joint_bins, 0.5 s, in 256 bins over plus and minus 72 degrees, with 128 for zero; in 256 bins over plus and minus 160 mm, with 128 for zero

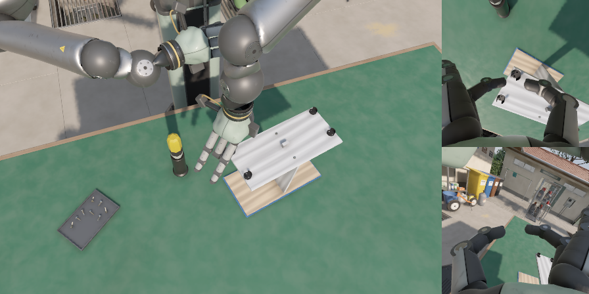R joints 23 54 -42 126 -40 37 107, 321 -4 1149, -26 96 0, 85 23 47, 30, tips 0 -25 129, 23 102 129, 0 23 131, -23 102 129. L joints 96 -4 -111 74 -69 13 114, 527 -77 983, -2 -3 -100, -56 83 -1, 27, tips 0 23 129, 23 -99 132, 0 -22 131, -23 -101 131. Torso joints 841. Base. Camera 863 -233 1634, -46 18 -87, 33 94 2

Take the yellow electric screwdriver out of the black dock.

128 128 128 128 128 128 128 61 128 128 128 128 128 128 128 128 128 128 128 128 114 153 144 148 146 121 141 55 128 128 128 128 128 128 128 128 128 128 128 128 128 128 128 128
